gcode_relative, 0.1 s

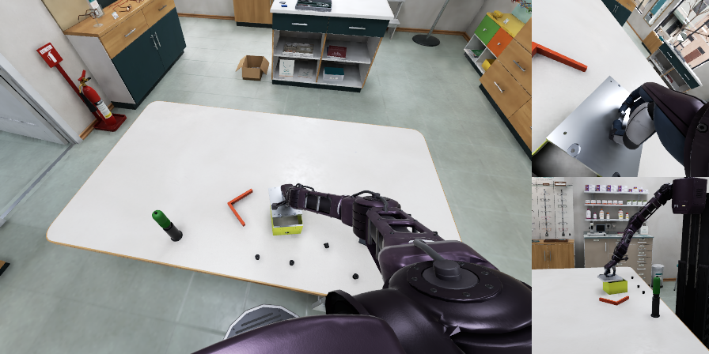R 519 -235 863, 0 1 -100, 99 -15 0, 6, tips 14 25 91, 15 51 92, 5 38 53, -8 36 47, -18 35 43. Base. Head -18 54. Camera 122 -26 1635, 56 -18 -81, -31 -95 0

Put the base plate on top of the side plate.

G91 G1 X-5.1 Y2.6 Z-0.9 A0.5 B0.1 C-0.2 S0.0
